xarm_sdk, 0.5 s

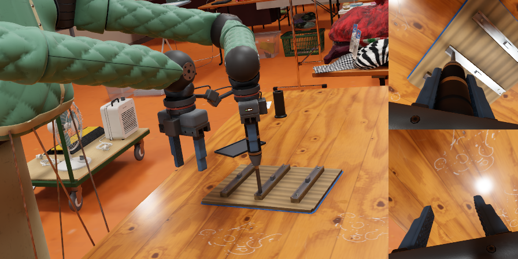R 660 -192 201, 0 0 -100, 94 -34 0, 60. L 728 45 158, 0 1 -100, -34 94 1, 35. Camera 1190 -1274 635, -41 87 -29, 91 38 -15
right.set_servo_cartesian([659.5, -191.6, 201.1, 179.9, -0.1, 70.1])
right.set_gripper_position(461)
left.set_servo_cartesian([728.1, 45.2, 158.3, 179.2, 0.3, -159.9])
left.set_gripper_position(269)

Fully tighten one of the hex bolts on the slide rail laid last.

right.set_servo_cartesian([660.0, -191.7, 200.8, 179.9, -0.2, 70.1])
left.set_servo_cartesian([750.2, 41.9, 193.0, 179.7, 0.4, -159.9])
left.set_gripper_position(0)
